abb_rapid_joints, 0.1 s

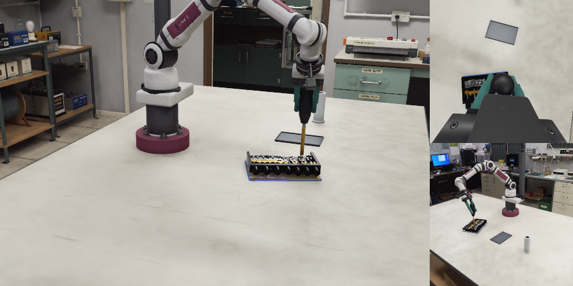R joints 15 42 76 -1 91 -151, 447 -14 176, -8 46 -88, 99 17 0, 36. Camera 661 -1350 532, -32 89 -33, 94 34 1
MoveAbsJ [15.3,41.8,75.9,-0.9,91.5,-151.4], vmax, fine, tool0;
g_MoveTo 36.1;

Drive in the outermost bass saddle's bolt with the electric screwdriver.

MoveAbsJ [15.4,42.0,76.1,-0.8,91.0,-151.5], vmax, fine, tool0;
g_MoveTo 0.2;
